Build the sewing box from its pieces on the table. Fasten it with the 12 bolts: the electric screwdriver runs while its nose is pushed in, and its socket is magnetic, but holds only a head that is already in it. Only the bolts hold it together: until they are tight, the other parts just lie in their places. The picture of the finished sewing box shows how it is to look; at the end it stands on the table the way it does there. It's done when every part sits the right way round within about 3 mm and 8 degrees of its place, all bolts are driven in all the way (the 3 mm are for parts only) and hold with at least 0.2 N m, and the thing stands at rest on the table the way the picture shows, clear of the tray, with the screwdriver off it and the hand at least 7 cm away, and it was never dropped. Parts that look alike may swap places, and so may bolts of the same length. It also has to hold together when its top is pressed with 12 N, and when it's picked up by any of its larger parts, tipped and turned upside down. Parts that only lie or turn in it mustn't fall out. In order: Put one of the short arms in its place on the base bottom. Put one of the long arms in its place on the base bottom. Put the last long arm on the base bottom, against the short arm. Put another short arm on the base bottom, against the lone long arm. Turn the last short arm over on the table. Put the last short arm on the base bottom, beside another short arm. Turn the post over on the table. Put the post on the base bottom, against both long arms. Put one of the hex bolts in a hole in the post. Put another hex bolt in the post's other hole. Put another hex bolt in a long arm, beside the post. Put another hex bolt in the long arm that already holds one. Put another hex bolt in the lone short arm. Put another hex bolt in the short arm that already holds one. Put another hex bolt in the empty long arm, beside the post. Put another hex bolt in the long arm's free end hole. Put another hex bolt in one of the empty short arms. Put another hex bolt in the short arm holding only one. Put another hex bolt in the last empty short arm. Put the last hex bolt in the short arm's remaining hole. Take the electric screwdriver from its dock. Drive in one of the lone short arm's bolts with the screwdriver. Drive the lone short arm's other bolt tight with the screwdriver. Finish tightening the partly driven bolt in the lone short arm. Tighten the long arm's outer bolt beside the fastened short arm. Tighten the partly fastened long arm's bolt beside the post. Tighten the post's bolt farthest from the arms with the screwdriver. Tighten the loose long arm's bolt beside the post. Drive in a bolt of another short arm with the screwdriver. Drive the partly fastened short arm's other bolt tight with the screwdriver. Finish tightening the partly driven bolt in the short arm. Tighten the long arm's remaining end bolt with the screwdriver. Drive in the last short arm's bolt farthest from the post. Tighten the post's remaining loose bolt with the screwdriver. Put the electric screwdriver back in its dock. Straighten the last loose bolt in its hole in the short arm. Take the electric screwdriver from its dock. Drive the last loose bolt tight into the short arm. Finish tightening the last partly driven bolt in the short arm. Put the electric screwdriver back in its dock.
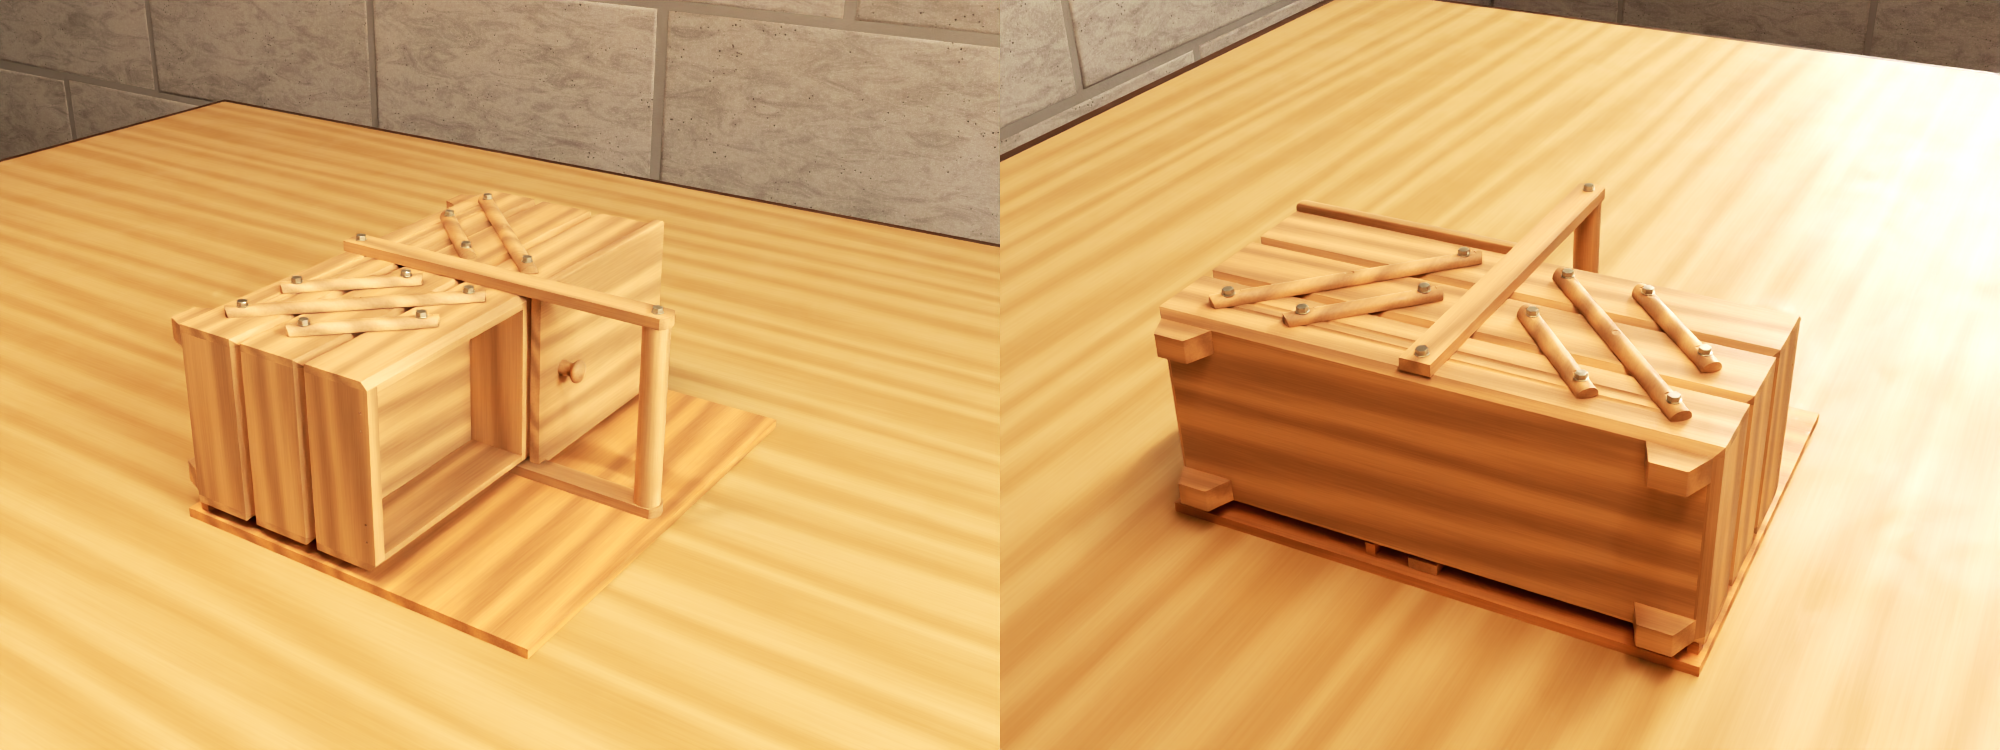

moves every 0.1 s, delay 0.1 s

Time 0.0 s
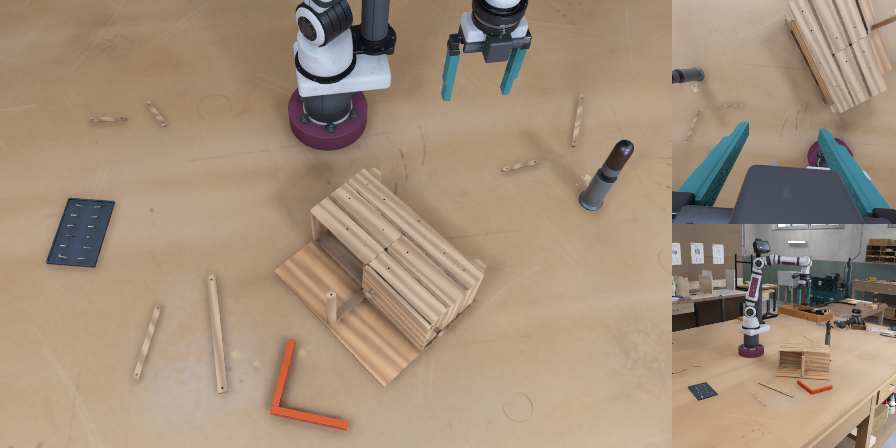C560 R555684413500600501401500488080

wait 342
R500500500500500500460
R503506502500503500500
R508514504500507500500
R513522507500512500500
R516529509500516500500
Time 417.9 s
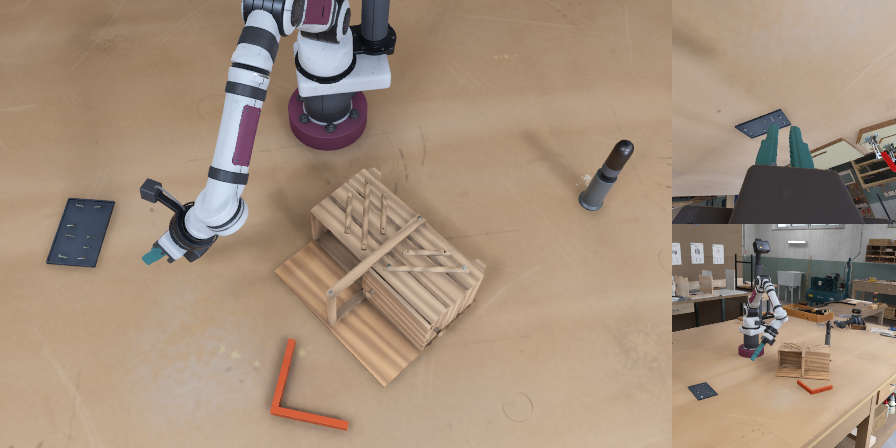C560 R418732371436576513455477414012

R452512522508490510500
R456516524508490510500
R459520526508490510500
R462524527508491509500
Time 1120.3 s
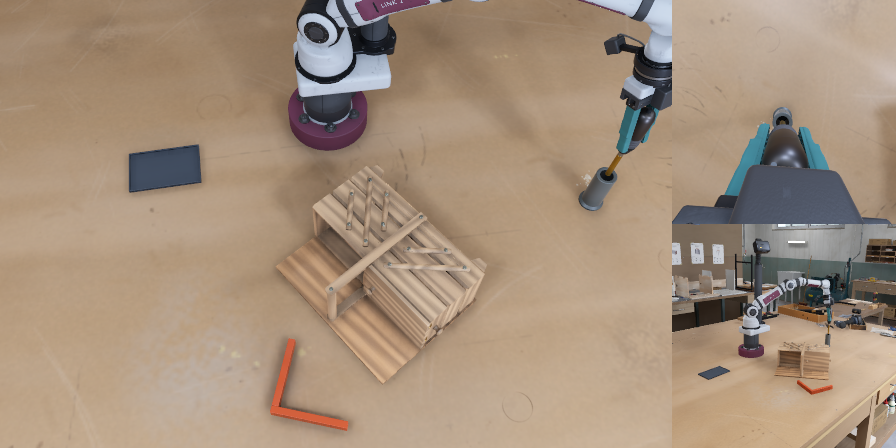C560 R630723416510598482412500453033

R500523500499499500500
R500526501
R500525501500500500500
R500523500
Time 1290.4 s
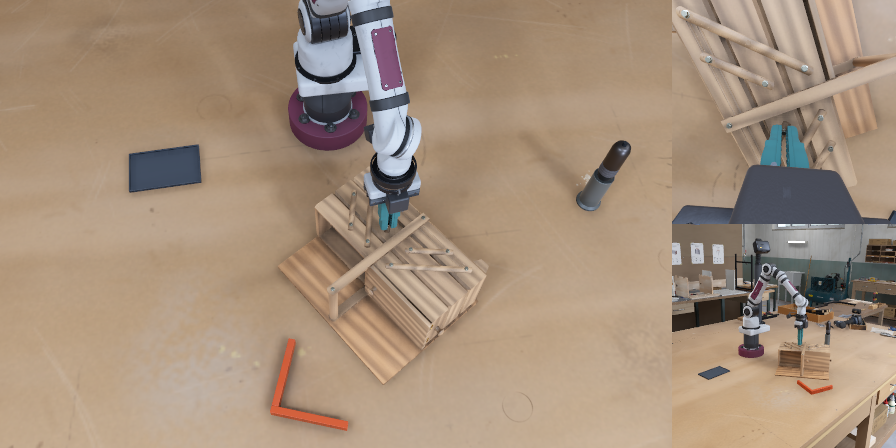C560 R523737385501600500403501476005

hold
hold
hold
hold
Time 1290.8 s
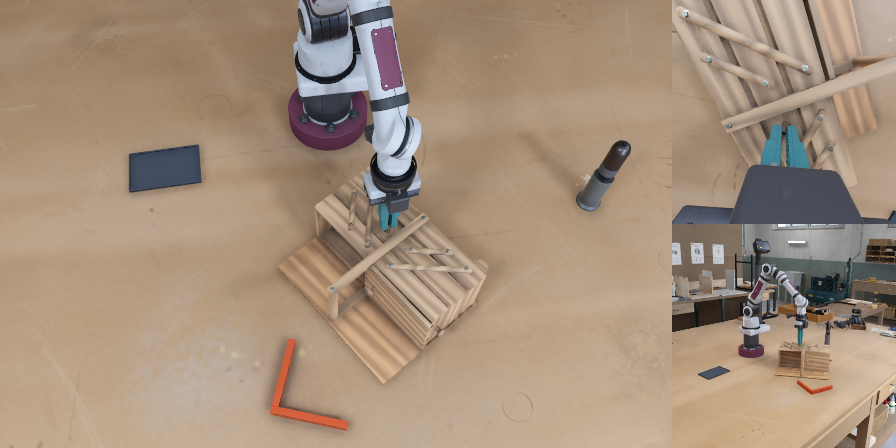C560 R523737385501600500403501476005

hold
hold
hold
hold
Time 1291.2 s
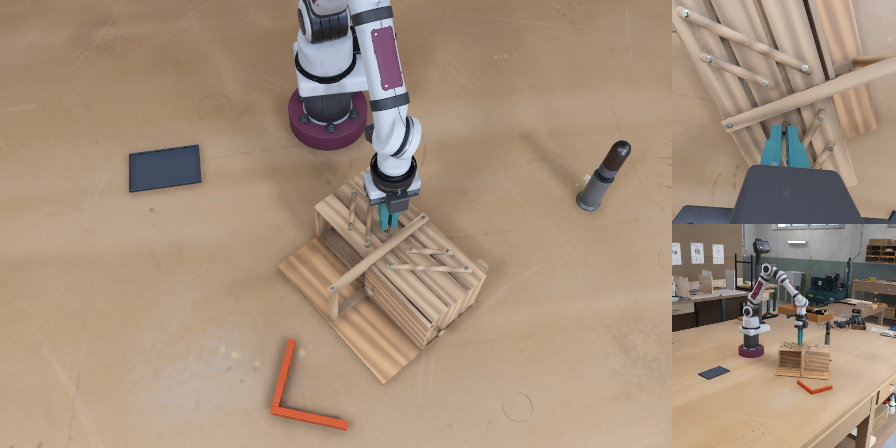C560 R523737385501600500403501476005

hold
hold
hold
hold
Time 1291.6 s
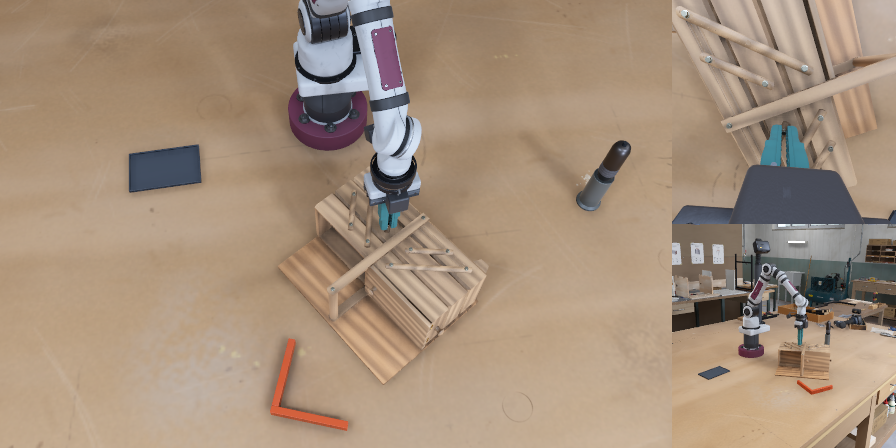C560 R523737385501600500403501476005

hold
hold
hold
hold
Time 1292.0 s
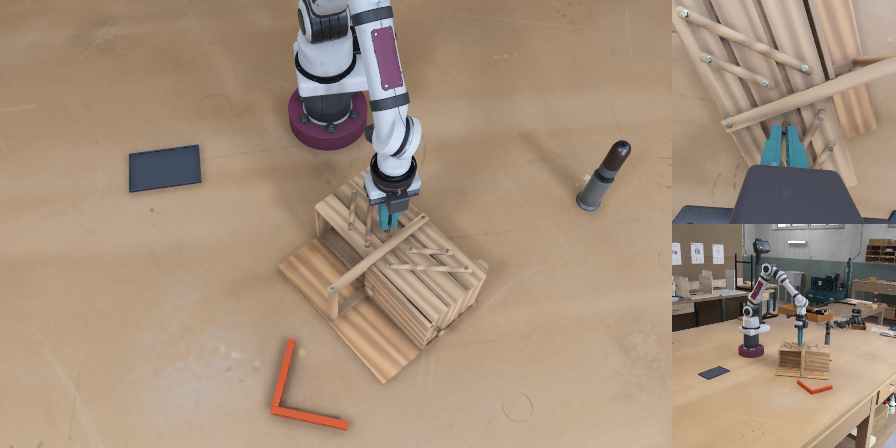C560 R523737385501600500403501476005

hold
hold
hold
hold
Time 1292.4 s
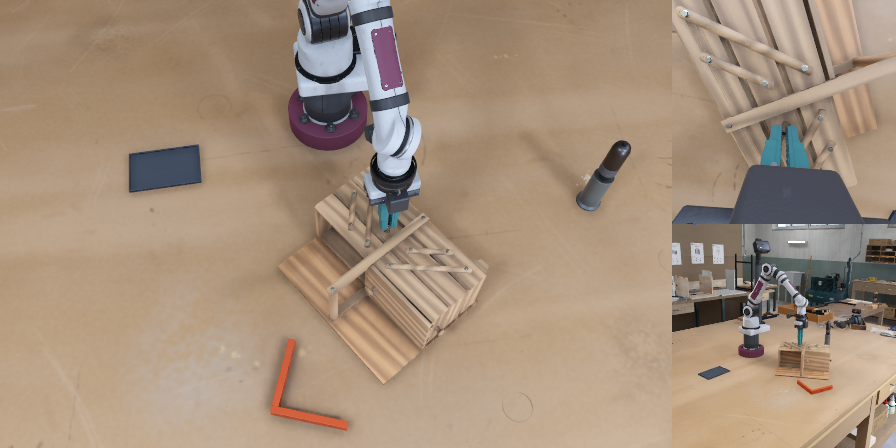C560 R523737385501600500403501476005

hold
hold
hold
hold
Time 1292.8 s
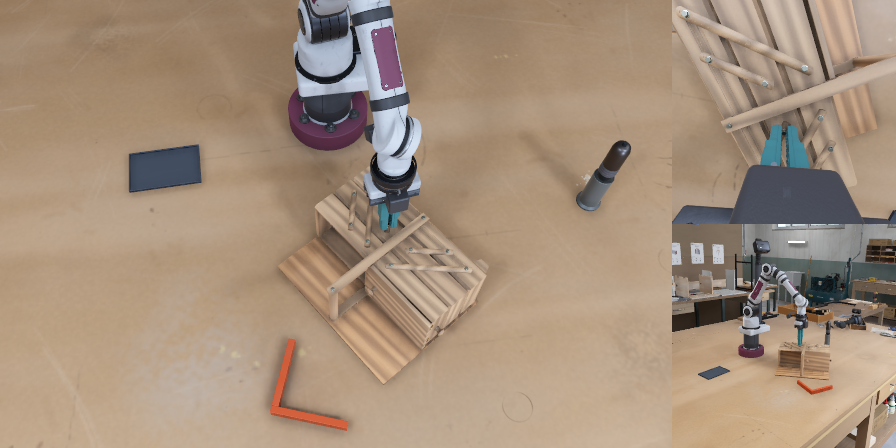C560 R523737385501600500403501476005

hold
hold
hold
hold
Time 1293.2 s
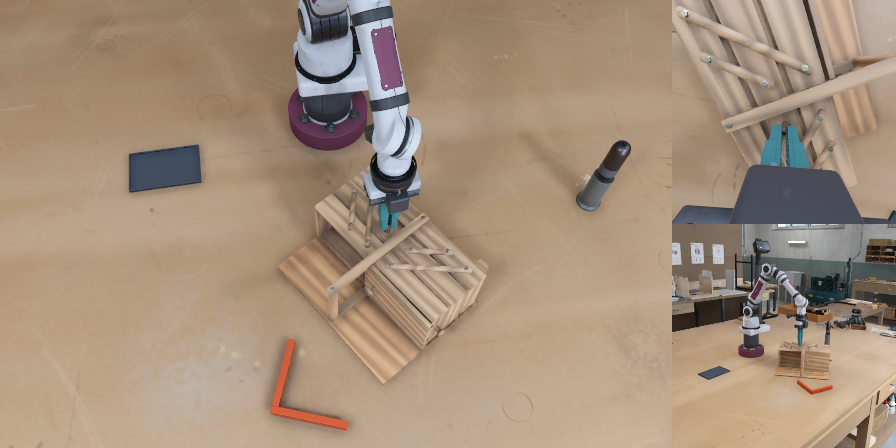C560 R523737385501600500403501476005

hold
hold
hold
hold
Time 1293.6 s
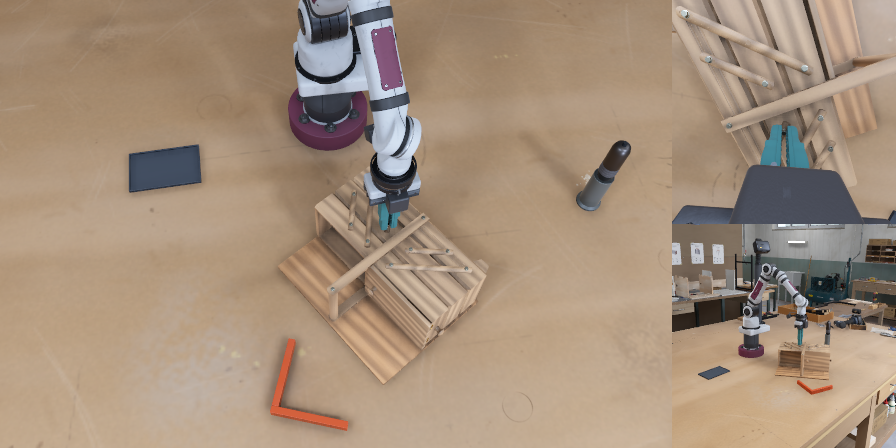C560 R523737385501600500403501476005

hold
hold
hold
hold
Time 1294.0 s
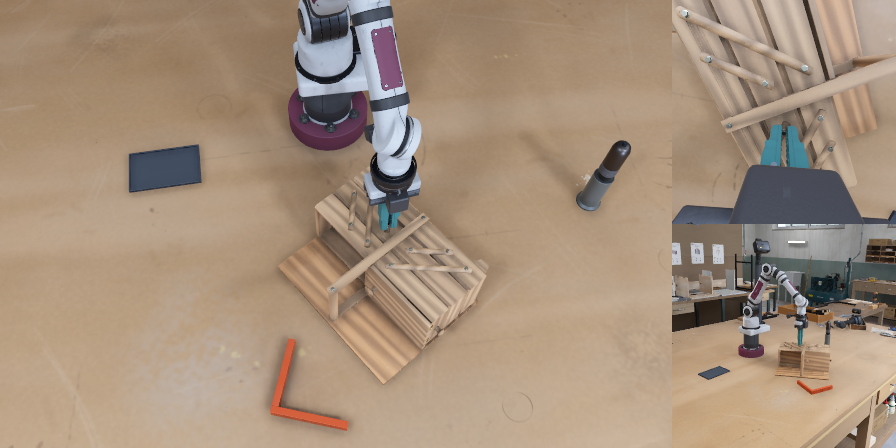C560 R523737385501600500403501476005

R500501500500500500515
R500501500500500500507
R500500500
hold
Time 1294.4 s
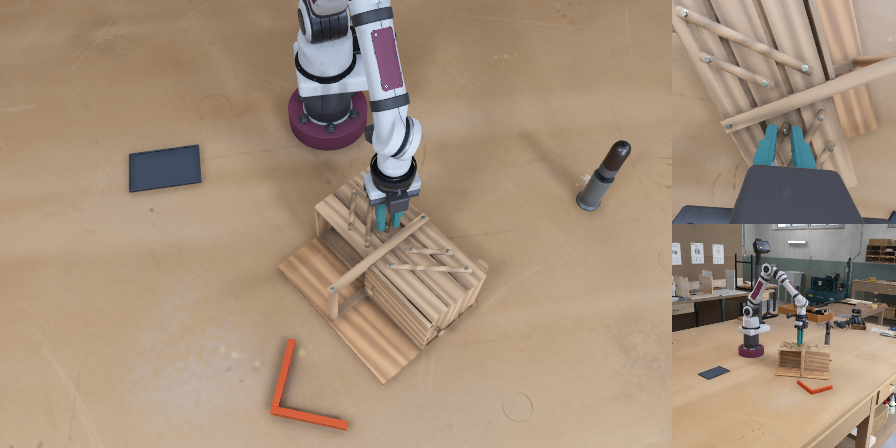C560 R523738385501600500403501476012

R500499500
hold
hold
hold
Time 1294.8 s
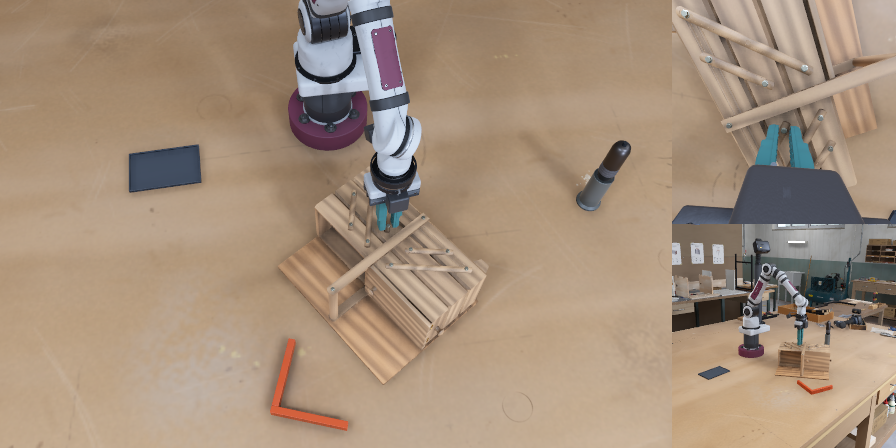C560 R523737385501600500403501476012

hold
hold
hold
hold
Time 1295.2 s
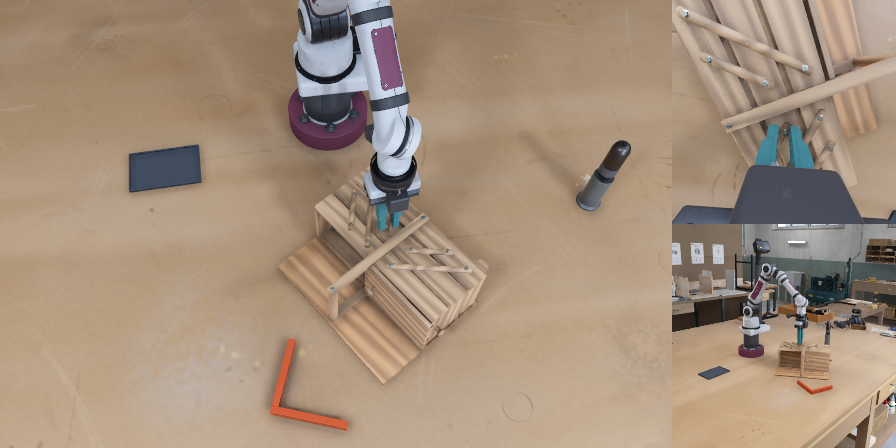C560 R523737385501600500403501476012

hold
hold
hold
hold
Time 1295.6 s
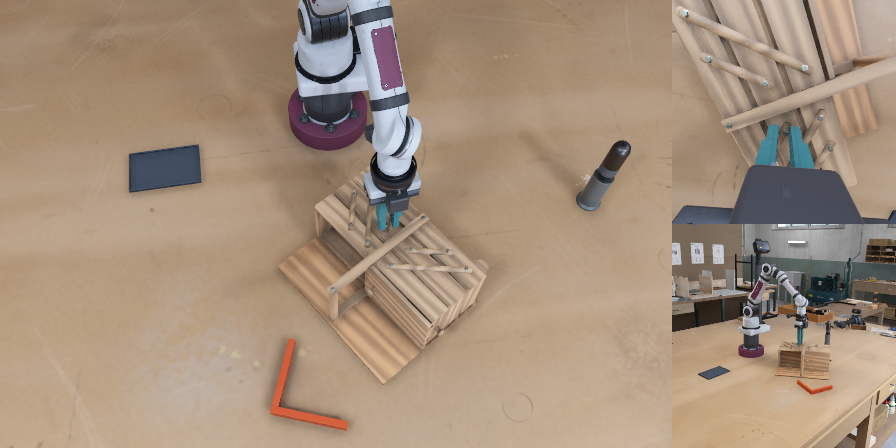C560 R523737385501600500403501476012

hold
hold
hold
hold
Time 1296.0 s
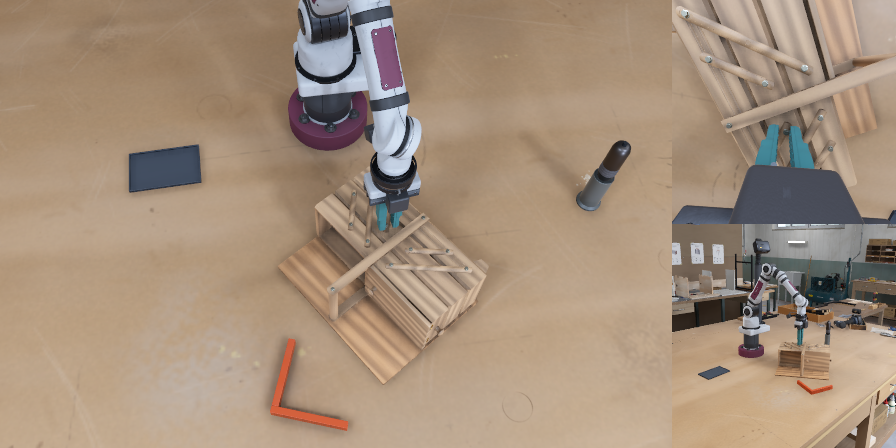C560 R523737385501600500403501476012

hold
hold
hold
hold
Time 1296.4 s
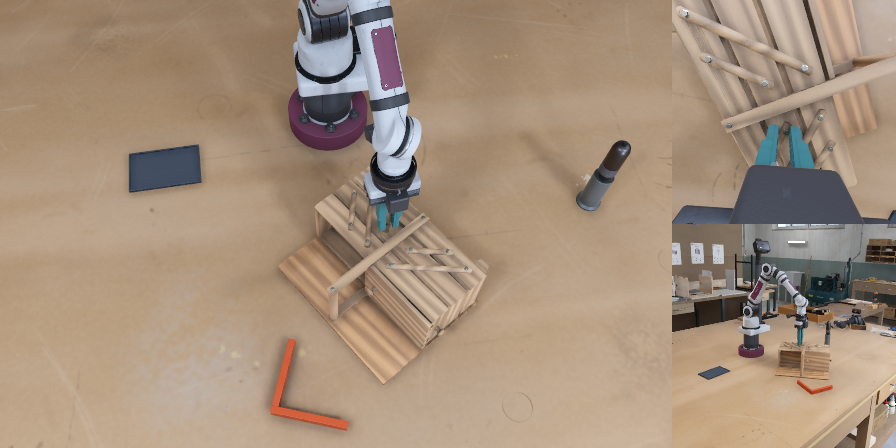C560 R523737385501600500403501476012

hold
hold
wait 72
R501500500
R502500501
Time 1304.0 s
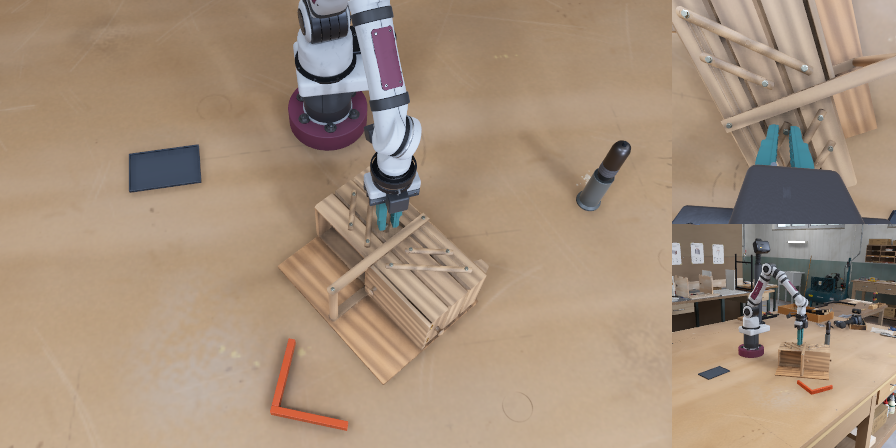C560 R524737385501600500403501476012

hold
R501500500
hold
hold
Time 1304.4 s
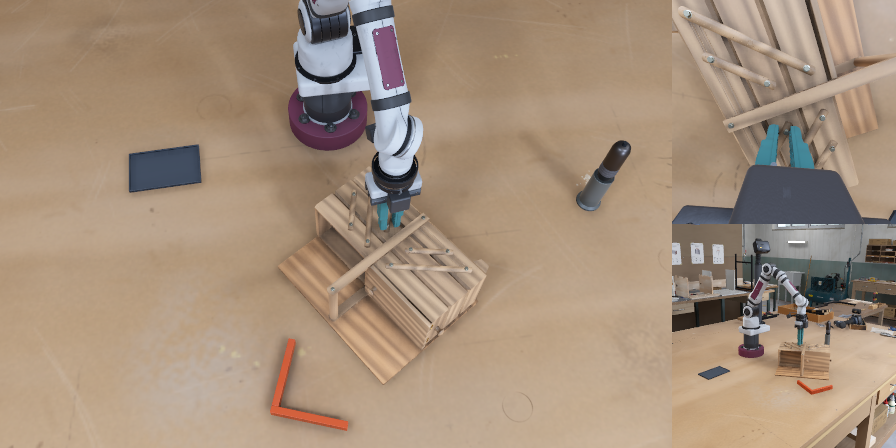C560 R524737386501600500403501476012

hold
hold
R499500500
R498500500
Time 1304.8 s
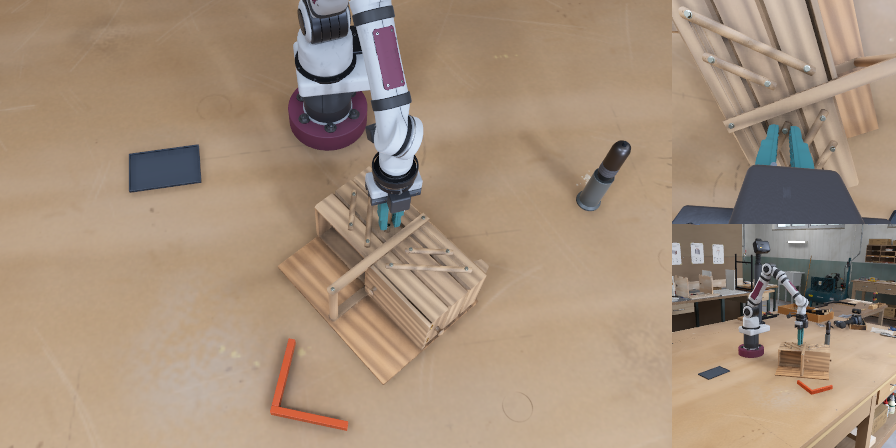C560 R524737386501600500403501476012

hold
hold
hold
hold
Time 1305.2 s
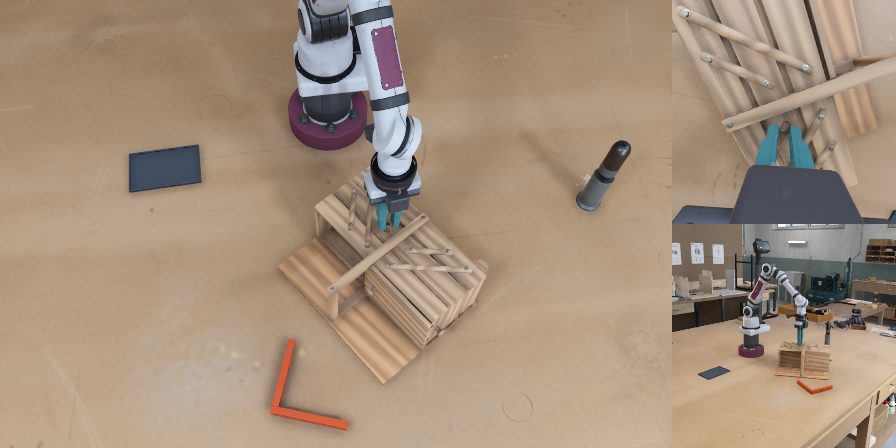C560 R524737386501600500403501476012

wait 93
R500498500
R500492500
R503487500500500500540
R513484502499499500540
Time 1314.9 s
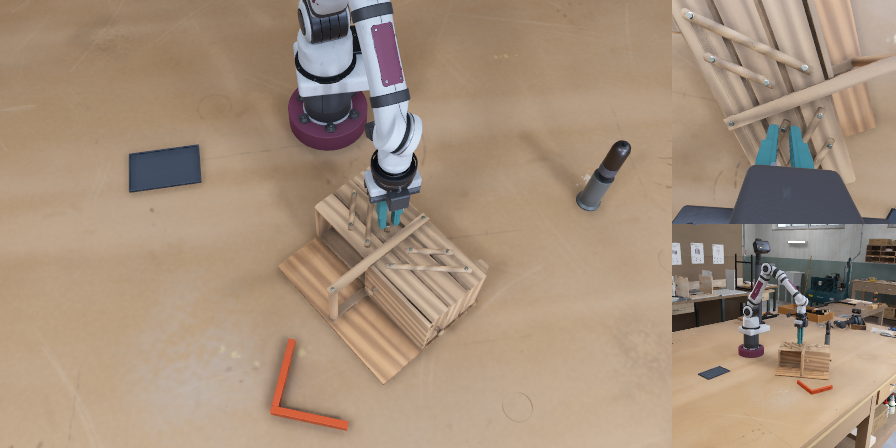C560 R524735385501600500403501476012

R525484504499498499540
R538487507498497499531
R548491510497497499500
R552494511497497498500
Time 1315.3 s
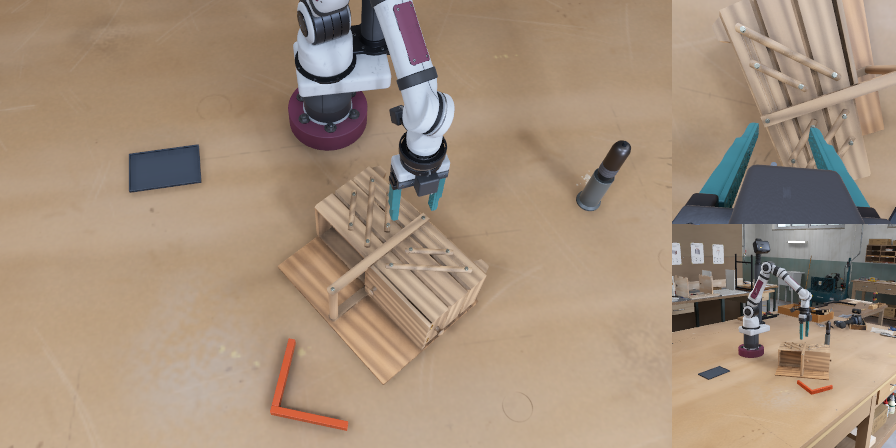C560 R536729388501600497404500472060

R553495512498497498500
R553494513498496498500
R553494514498496498500
R552494514497497497500
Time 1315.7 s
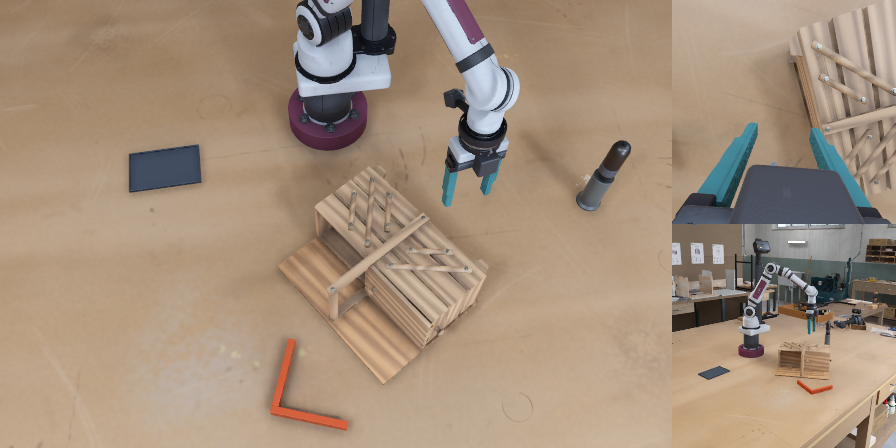C560 R562726394502600493406500467060

R552495515497497497500
R552495517498496497500
R552495518498496498500
R552495519497497498500
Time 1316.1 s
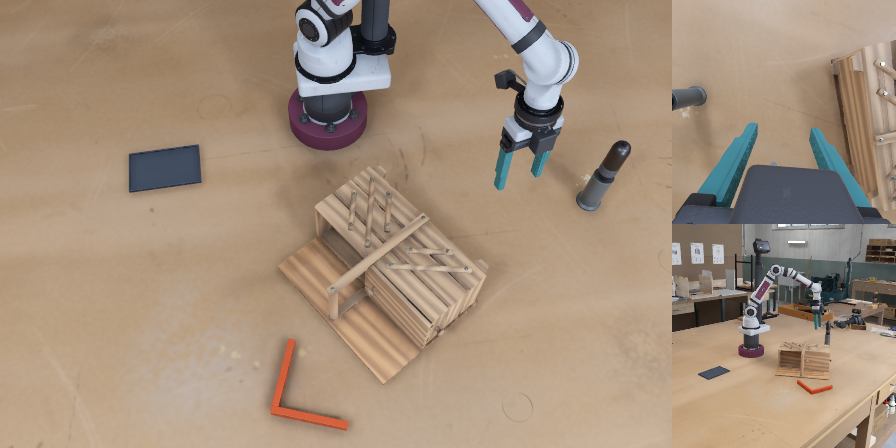C560 R584724401504599489407500462060

R551495519497497498500
R550494521498496497500
R549494522498496497500
R549495522497497498500
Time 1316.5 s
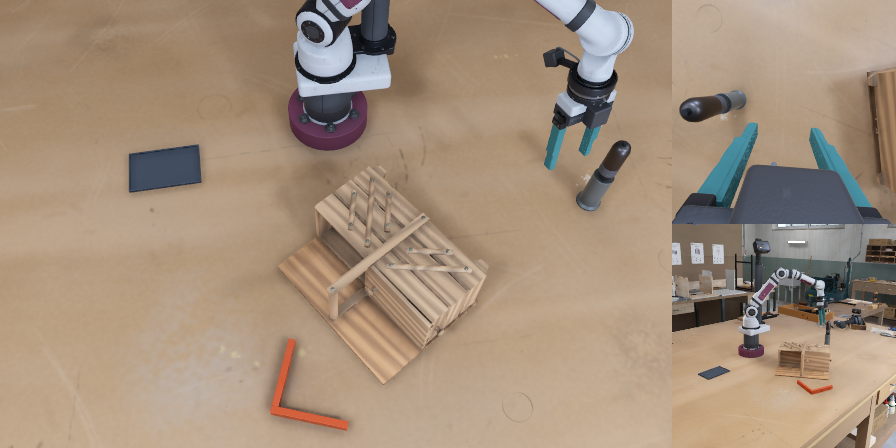C560 R605721411506599485409500457060

R548497522497497498500
R545501521498497498500
R538507517499497498500
R524515508499498498500
